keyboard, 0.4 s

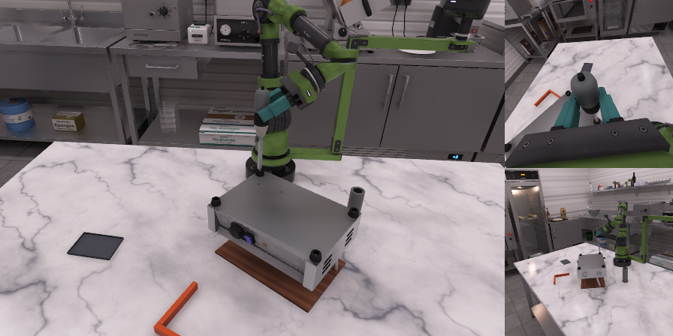R 31 328 778, -83 52 -17, -20 0 98, 36. Camera 666, 1 53 85, 100 -2 0

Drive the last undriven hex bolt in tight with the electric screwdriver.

> d1 f5 w1 x36
